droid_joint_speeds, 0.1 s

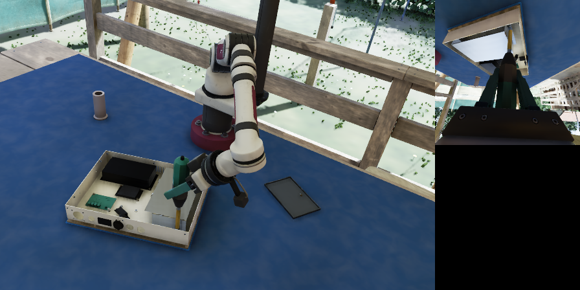R joints -36 57 58 -69 113 96, 429 155 155, -1 -67 -75, 100 -2 0, 34. Camera 969 546 768, -71 -39 -58, -54 84 9

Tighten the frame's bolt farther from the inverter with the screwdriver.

[0.12, -0.05, -0.01, -0.04, -0.02, -0.11, 1.00]
